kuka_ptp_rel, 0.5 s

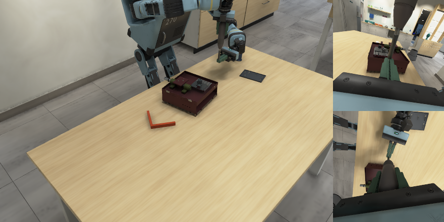R joints 127 13 -92 90 107 -92 138, 460 -8 1105, 0 0 -100, 87 49 0, 36. L joints 55 32 -55 91 -50 46 -86, 460 2 924, -2 -100 -9, -100 2 1, 2. Torso joints 459. Base. Camera 1332 -1324 1768, -55 55 -62, 71 70 0

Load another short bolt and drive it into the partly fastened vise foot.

R: PTP_REL {A1 0.08, A2 -0.02, A3 0.09, A4 -0.12, A5 0.08, A6 -0.13, A7 -0.07}
R: GRIP(0.0)
L: PTP_REL {A1 0.02, A2 -0.01, A3 -0.02, A4 -0.05, A5 -0.04, A6 0.03, A7 0.01}
L: GRIP(12.6)
